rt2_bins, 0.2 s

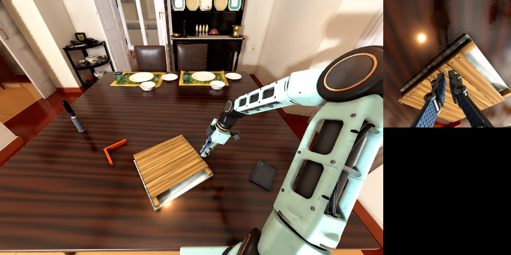R 489 67 104, 0 37 -93, -100 -7 -3, 10. Base. Camera 4 134 688, 75 -1 -66, -1 -100 0

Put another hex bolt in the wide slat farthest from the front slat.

0 128 128 128 128 128 128 236 128 128 128
